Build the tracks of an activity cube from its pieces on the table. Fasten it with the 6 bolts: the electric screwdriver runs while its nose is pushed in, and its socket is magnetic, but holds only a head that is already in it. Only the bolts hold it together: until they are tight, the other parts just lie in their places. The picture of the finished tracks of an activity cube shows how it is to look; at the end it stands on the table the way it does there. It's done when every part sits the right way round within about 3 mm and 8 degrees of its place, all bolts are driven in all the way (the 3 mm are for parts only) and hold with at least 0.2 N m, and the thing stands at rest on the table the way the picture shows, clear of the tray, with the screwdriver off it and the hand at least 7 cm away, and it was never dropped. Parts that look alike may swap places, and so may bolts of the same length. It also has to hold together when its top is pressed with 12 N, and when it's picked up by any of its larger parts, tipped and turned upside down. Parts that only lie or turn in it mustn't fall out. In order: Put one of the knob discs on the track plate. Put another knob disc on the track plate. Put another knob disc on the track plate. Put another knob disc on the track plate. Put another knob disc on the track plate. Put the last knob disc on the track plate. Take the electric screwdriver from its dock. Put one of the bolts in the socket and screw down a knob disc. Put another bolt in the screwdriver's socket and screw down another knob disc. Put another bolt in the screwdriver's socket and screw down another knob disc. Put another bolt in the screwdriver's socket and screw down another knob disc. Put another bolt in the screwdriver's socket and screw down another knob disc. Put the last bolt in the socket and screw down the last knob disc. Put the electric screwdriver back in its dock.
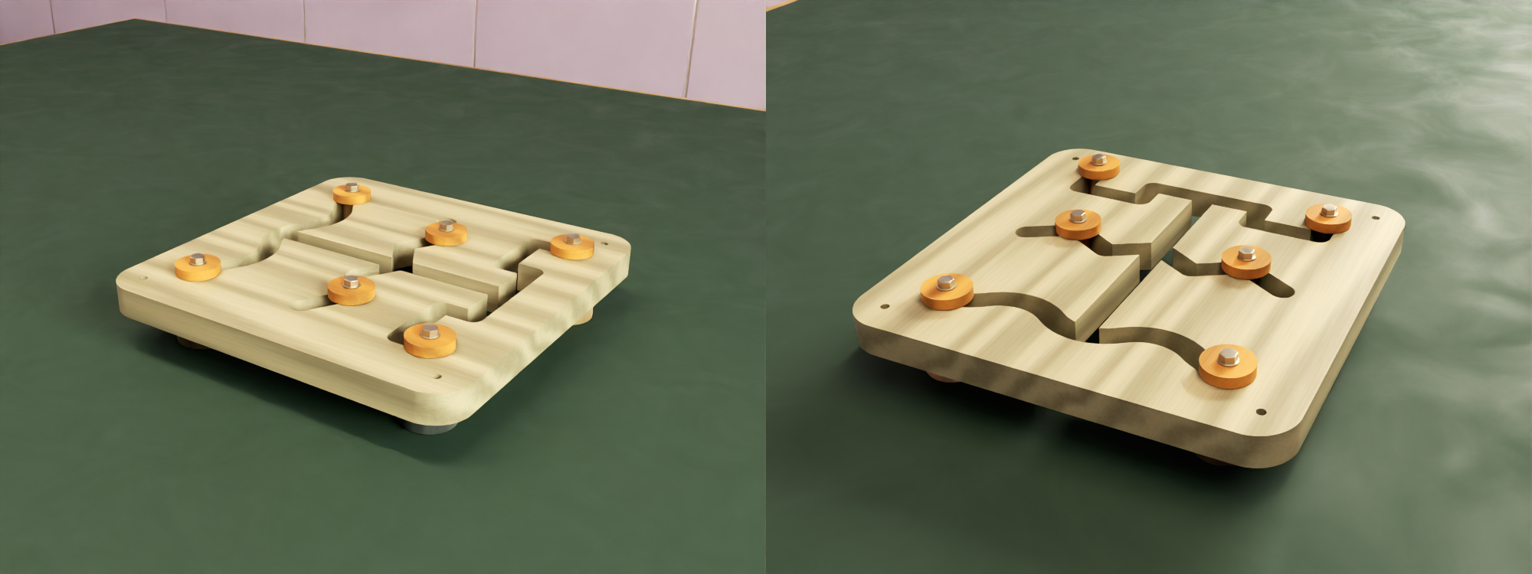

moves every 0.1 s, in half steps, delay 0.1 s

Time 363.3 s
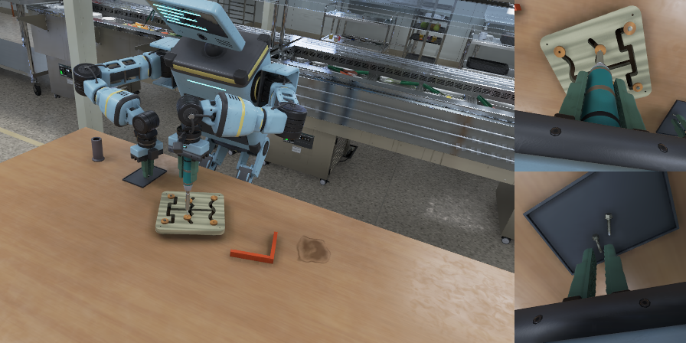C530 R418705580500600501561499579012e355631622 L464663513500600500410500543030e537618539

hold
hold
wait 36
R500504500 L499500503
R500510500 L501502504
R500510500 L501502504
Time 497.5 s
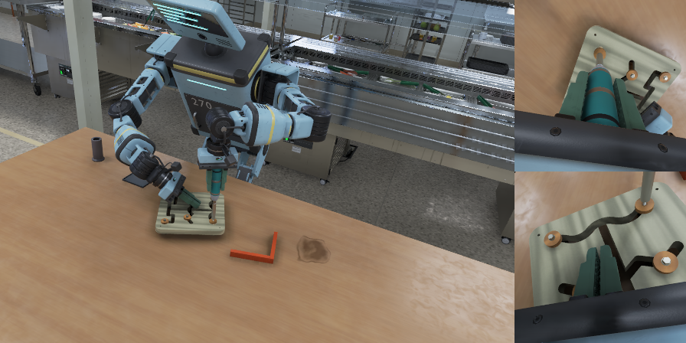C530 R472699531583556492490500400003e393657603 L486669511500600499403500475030e556620543

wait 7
L500498500
hold
L500494500
L500492500
L500492500
L500494500499500498500
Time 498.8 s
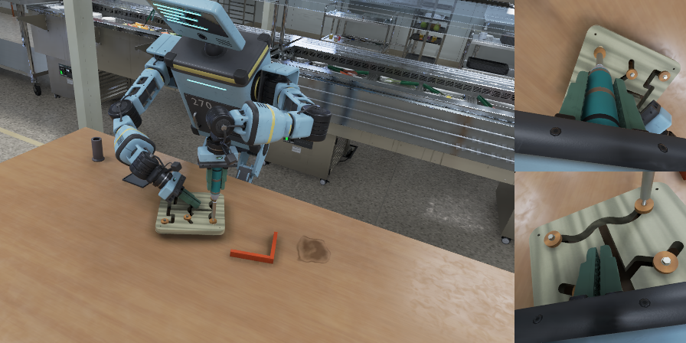C530 R472699531583556492490500400003e393657603 L486668511500600499403500475030e556620543

L500494500
L500496500
L500496500
L501494502
hold
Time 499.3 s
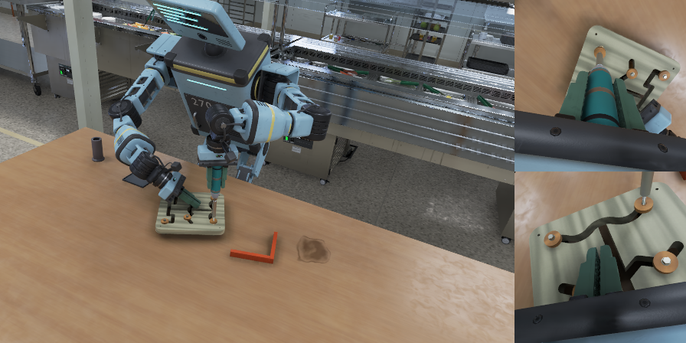C530 R472699531583556492490500400003e393657603 L486667512501600499403500475030e556619543

L500496500
hold
L501498497
hold
L501498497
L499498496
L501498494
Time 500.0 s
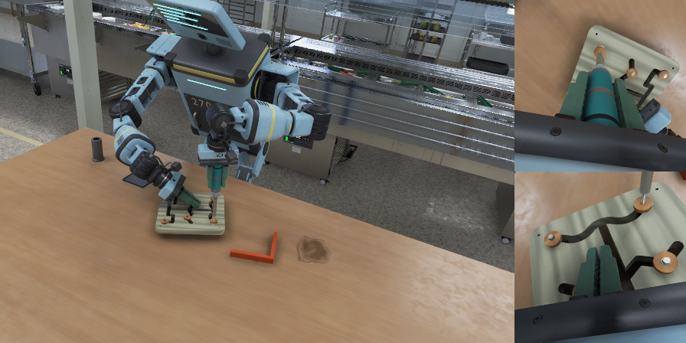C530 R472699531583556492490500400003e393657603 L486666511501600499403500475030e556619543

L501498494
hold
L501498497
L501498497
L499498496
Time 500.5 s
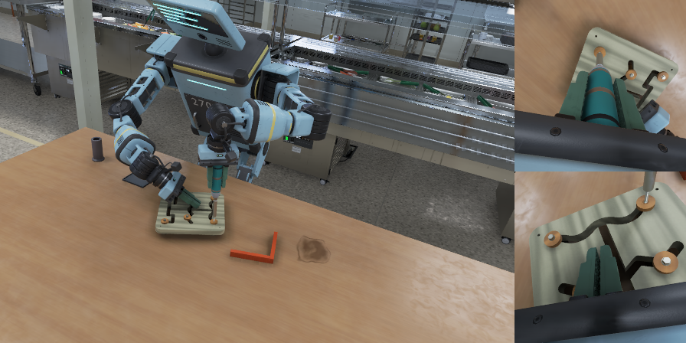C530 R472699531583556492490500400003e393657603 L486666510501600499403500475030e556619543

L499500496
hold
L501500497
hold
hold
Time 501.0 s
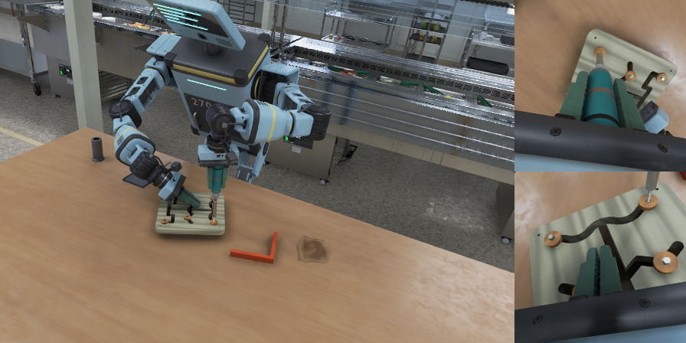C530 R472699531583556492490500400003e393657603 L486666509501600499403500475030e556619542

hold
hold
hold
hold
hold
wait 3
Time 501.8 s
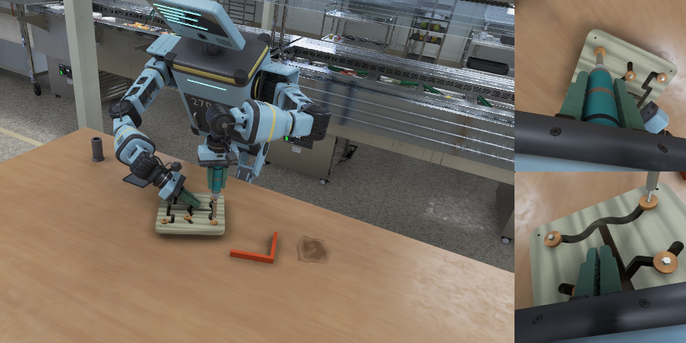C530 R472699531583556492490500400003e393657603 L486666510501600499403500475030e556619542

hold
hold
hold
hold
hold
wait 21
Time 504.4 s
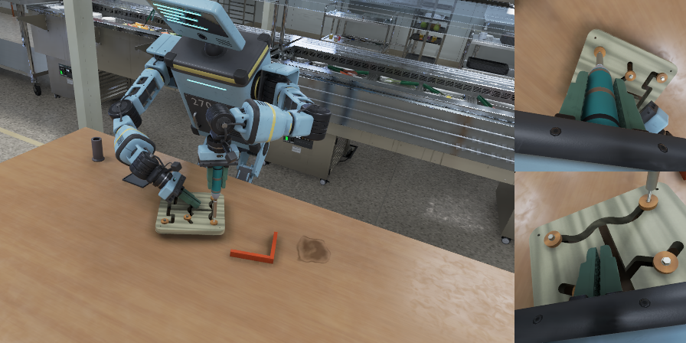C530 R472699531583556492490500400003e393657603 L486666509501600499403500475030e556619542

hold
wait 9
L501500497
L501502497
L501504497
L501504497
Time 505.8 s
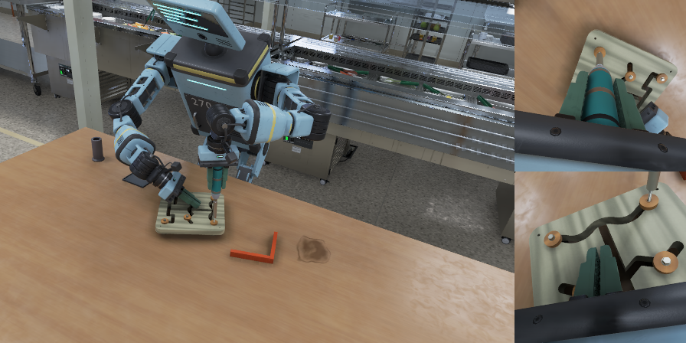C530 R472699531583556492490500400003e393657603 L486667509501600499403500475030e556619542

hold
L499502498e501494502
L499504498
L499504498
L500506500
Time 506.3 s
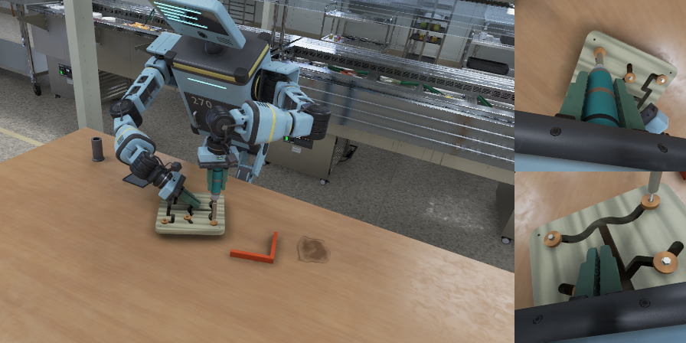C530 R472699531583556492490500400003e394656603 L486668509501600499403501475030e556619543

hold
L499500498
hold
hold
hold
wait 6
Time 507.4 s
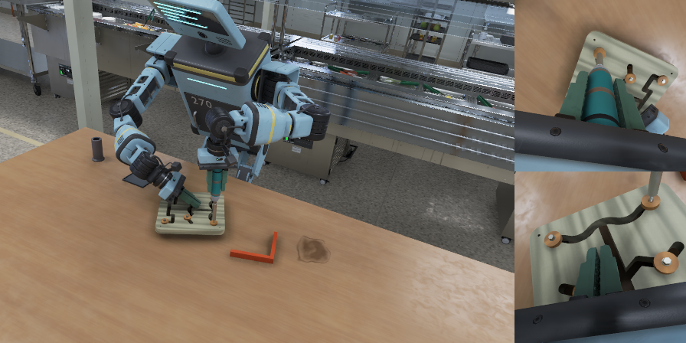C530 R472699531583556492490500400003e394656603 L486668509501600499403500475030e556619542

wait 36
L500500500
hold
L500500500
L500500500
L501502502
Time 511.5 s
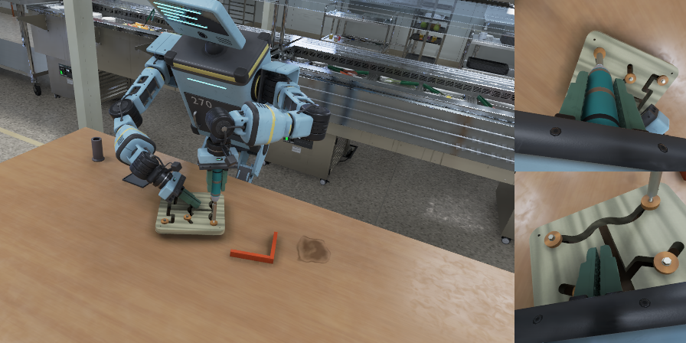C530 R472699531583556492490500400003e394656603 L486668509501600499403500475030e556619542

hold
L500502500
hold
hold
L500500500
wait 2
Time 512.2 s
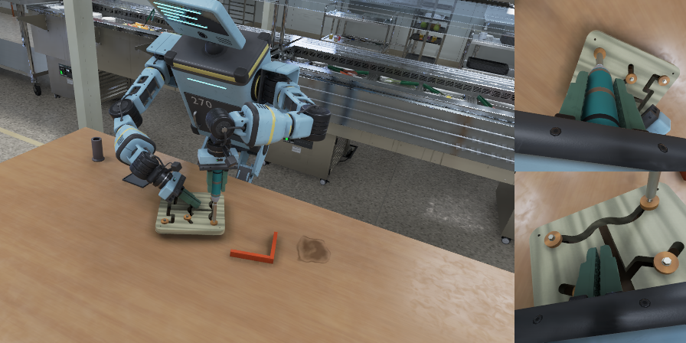C530 R472699531583556492490500400003e394656603 L486669509501600498403500475030e556620543

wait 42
L499500498
L499502498
L500502500
L500504500
hold
L500504500500500500500
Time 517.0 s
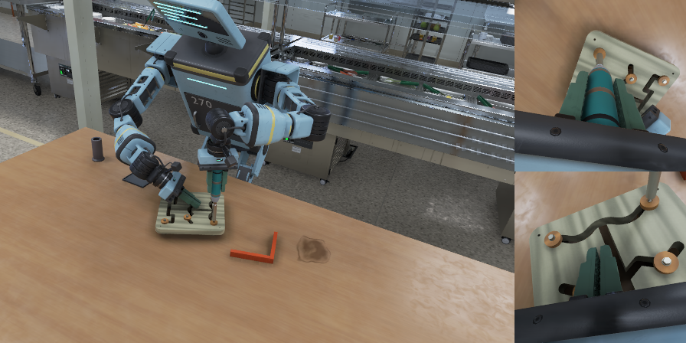C530 R472699531583556492490500400003e394656603 L486669509501600498403500475030e556620543

hold
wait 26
L501508497
L501512497
L501512497
L499512498
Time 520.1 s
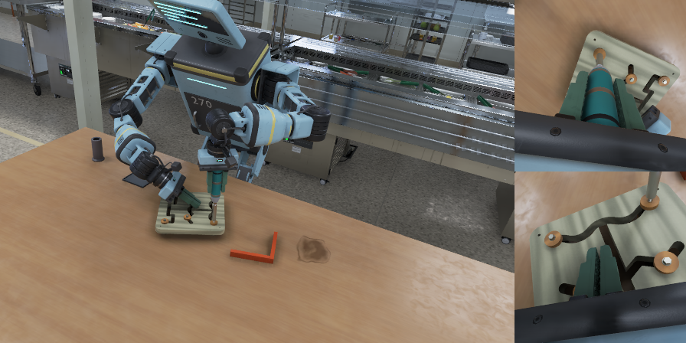C530 R472699531583556492490500400003e394656603 L486670509501600498403500475030e556620543

hold
hold
L502510499
hold
hold
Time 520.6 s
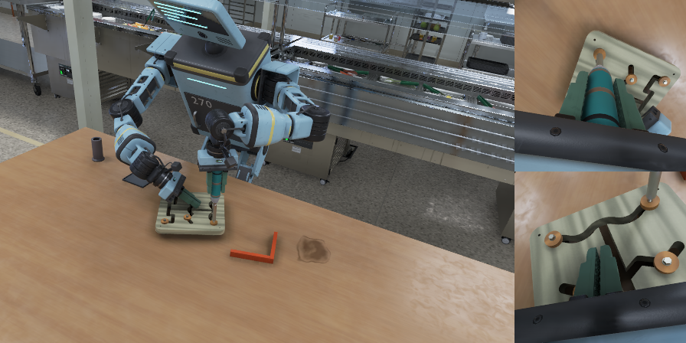C530 R472699531583556492490500400003e394656603 L486670509501600498403500475030e556620543

hold
hold
L500512500
hold
hold
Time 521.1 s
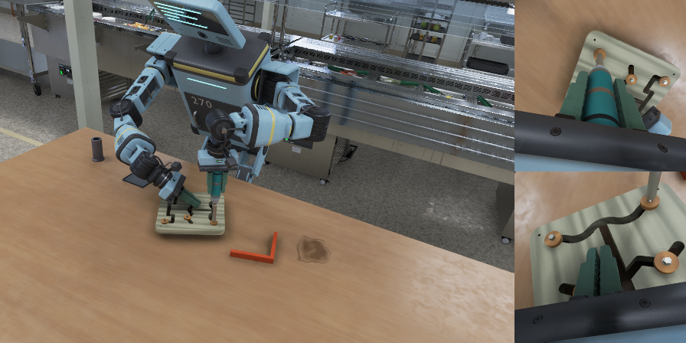C530 R472699531583556492490500400003e394656603 L486670509501600498403500475030e556620543

L501510497
L501512497
hold
hold
hold
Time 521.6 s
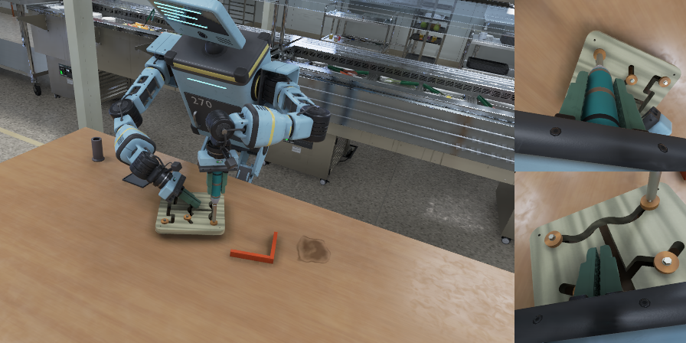C530 R472699531583556492490500400003e394656603 L486671509501600498403500475030e556621543

L501512497
hold
L500510500
L500510500
L502512499
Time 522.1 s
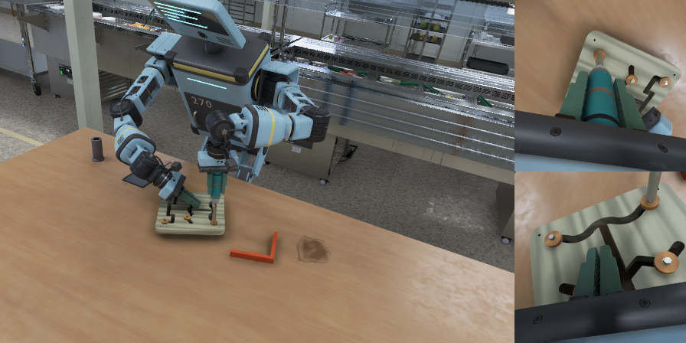C530 R472699531583556492490500400003e394656603 L486671509501600498403500475030e556621543

hold
hold
L502512499
hold
hold
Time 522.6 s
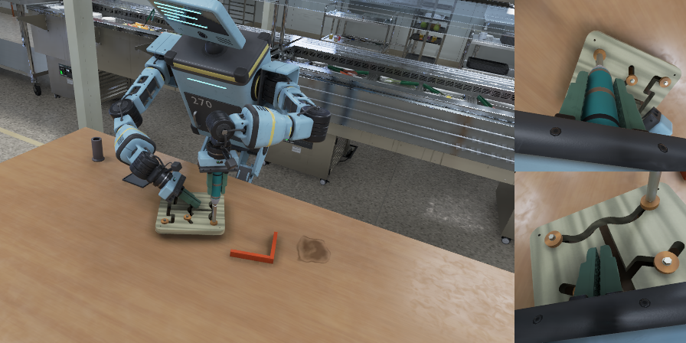C530 R472699531583556492490500400003e394656603 L486671509500600498403500475030e556621543

L503512498
hold
L502512499
hold
L499510498
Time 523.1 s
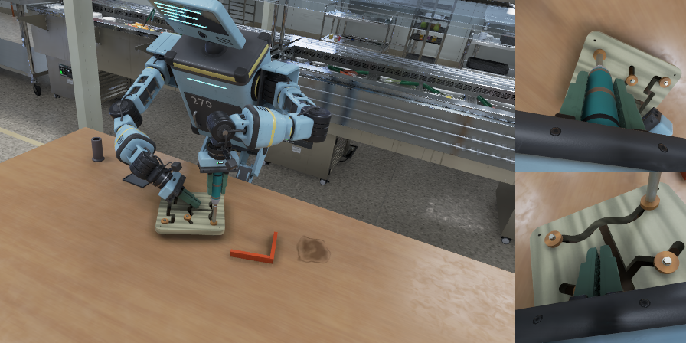C530 R472699531583556492490500400003e394656603 L487671509500600498403500475030e556621543

hold
hold
hold
L502512499
hold
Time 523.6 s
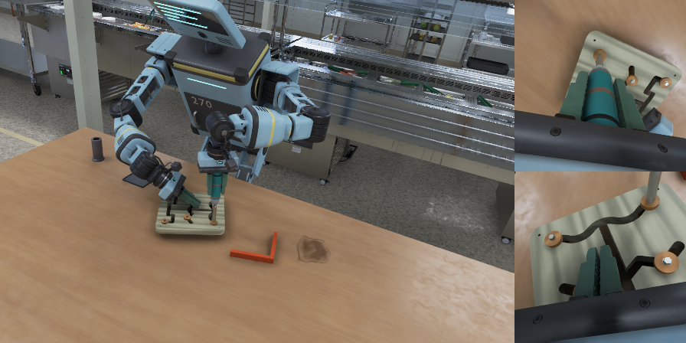C530 R472699531583556492490500400003e394656603 L486671509501600498403500475030e556621543

hold
hold
L500512500
hold
hold
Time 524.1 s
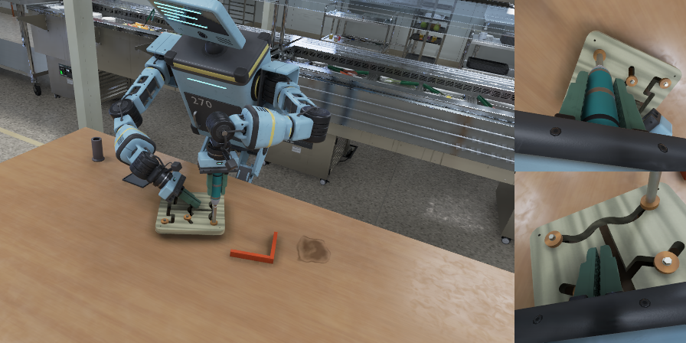C530 R472699531583556492490500400003e394656603 L486672509501600498403500475030e556621543

hold
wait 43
L499504498
L499496498
L500486500
L500472500
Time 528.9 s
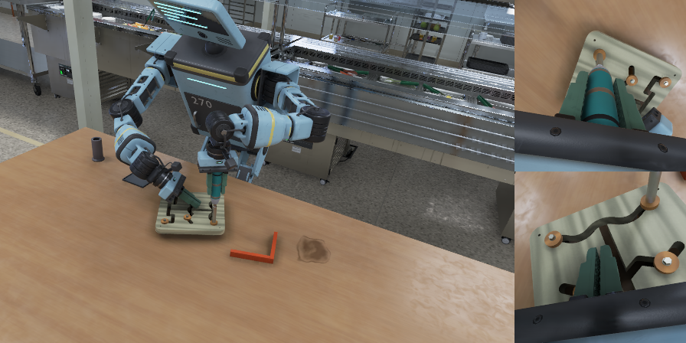C530 R472699531583556492490500400003e394656603 L486671509501600498403500475030e556621543

L501446502
L501432502
L502426499e496464501
Re498502501 L501426497
L501440497
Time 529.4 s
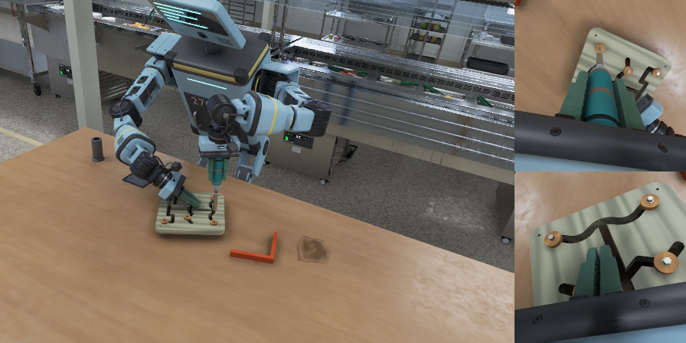C530 R472699531583555492490500400003e393657603 L487655510501600498403500475030e555613543

L499458498
R497502502 L500484500
R488490503 L499492498
R476466506
R460440512499500503540
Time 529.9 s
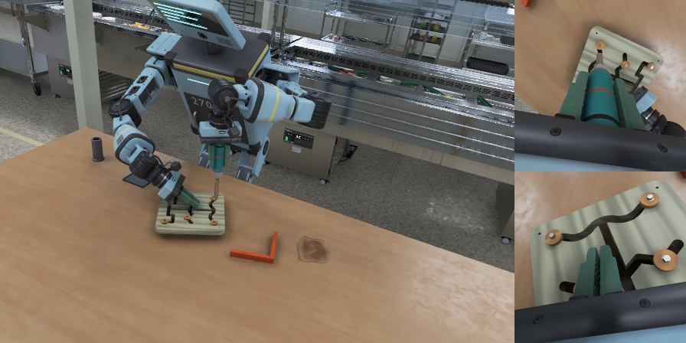C530 R470697531582556492490501400003e390654604 L487648509501600498403500475030e554610543

R446430528501500504540
R437428543501500504540
R436438556502500506537
R437444568501500509500
R437450572501500509500
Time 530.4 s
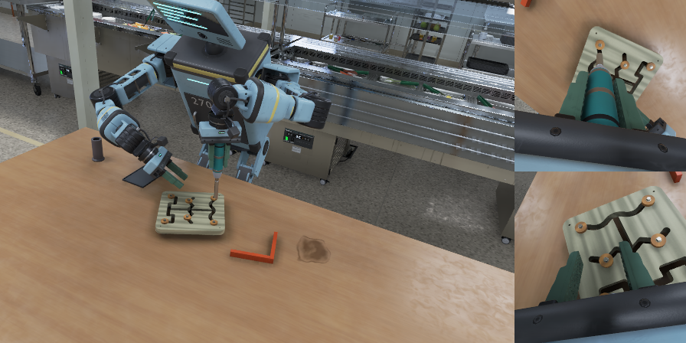C530 R454680542579561492490500401059e368644612 L487648509501600498403500475030e554610543

R434452571502500506500
R432454571503498508500
R431452569501498509500e439458561
R432454568501498509500
R431458566503498508500
